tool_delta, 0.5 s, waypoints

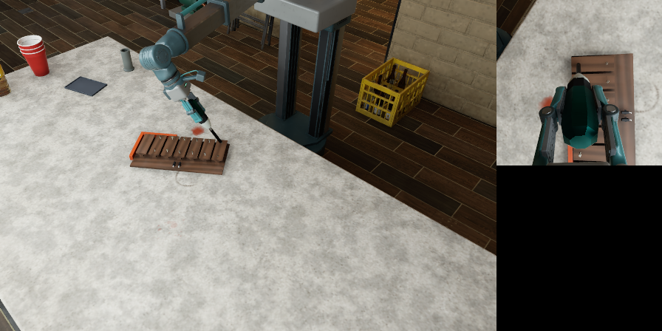R -164 786 1096, 48 88 0, -12 7 -99, 33. Base. Camera 936, 0 68 73, 100 0 0

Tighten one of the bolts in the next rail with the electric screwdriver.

R501499498500500500482
